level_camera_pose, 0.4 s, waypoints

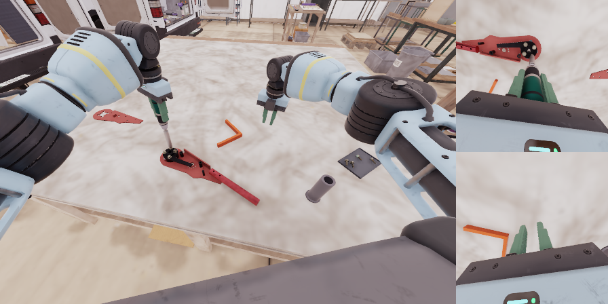R 171 404 527, 0 100 0, 88 0 -47, 22. L -225 308 430, -6 100 -3, -79 -3 61, 30. Base. Head -10 49. Camera 498, 0 76 65, 100 0 0
R543601382500600500588500453022 L444577357494600497421497561030 B500500500 E500500

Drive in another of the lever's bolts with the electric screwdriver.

L444579357494600497421497561000
